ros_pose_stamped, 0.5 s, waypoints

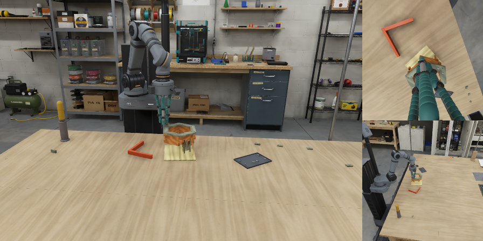R 443 225 154, 0 0 -100, -99 -11 0, 19. Base. Camera 1679 417 595, -94 -8 -33, -9 100 0
pose: {position: {x: 0.4429, y: 0.2254, z: 0.1536}, orientation: {x: 0.745, y: -0.667, z: -0.001, w: 0.001}}
gripper: {position: 0.0192}
base: {forward: 0.0000, left: 0.0000, turn_left: 0.000}

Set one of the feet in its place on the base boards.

pose: {position: {x: 0.4439, y: 0.2246, z: 0.1477}, orientation: {x: 0.745, y: -0.667, z: -0.001, w: 0.001}}
gripper: {position: 0.0136}
base: {forward: 0.0000, left: -0.0006, turn_left: 0.000}
